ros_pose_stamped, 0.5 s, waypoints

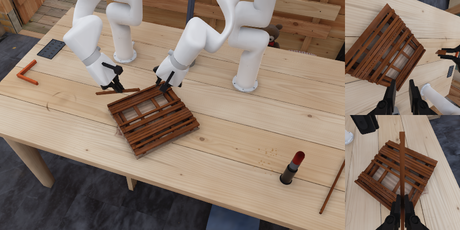R 454 -158 203, 0 55 -83, 98 -16 -10, 7. L 409 26 240, 1 -45 -89, -1 -89 45, 26. Camera 1209 348 1122, -59 -21 -78, -32 95 -1
right_pose: {position: {x: 0.4536, y: -0.1578, z: 0.2034}, orientation: {x: -0.737, y: -0.610, z: -0.186, w: 0.222}}
right_gripper: {position: 0.0069}
left_pose: {position: {x: 0.4092, y: 0.0259, z: 0.2399}, orientation: {x: 0.973, y: -0.004, z: 0.005, w: 0.232}}
left_gripper: {position: 0.0257}

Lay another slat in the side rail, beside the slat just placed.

right_pose: {position: {x: 0.4692, y: -0.0977, z: 0.2175}, orientation: {x: -0.850, y: -0.347, z: -0.151, w: 0.367}}
right_gripper: {position: 0.0000}
left_pose: {position: {x: 0.4093, y: 0.0259, z: 0.2399}, orientation: {x: 0.973, y: -0.004, z: 0.005, w: 0.232}}
